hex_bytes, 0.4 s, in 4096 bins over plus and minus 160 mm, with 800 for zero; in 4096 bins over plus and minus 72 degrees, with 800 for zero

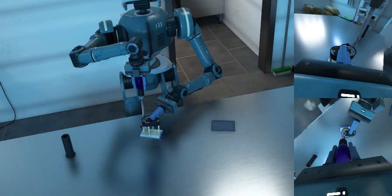R -121 864 1447, 0 100 0, 99 0 -16, 35. L -76 1035 1439, -69 19 -70, -71 0 70, 0. Base. Camera 1130, -6 54 84, 99 10 0

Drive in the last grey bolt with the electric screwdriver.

7767E986F800800800FFF800800800800800800FFF800800800
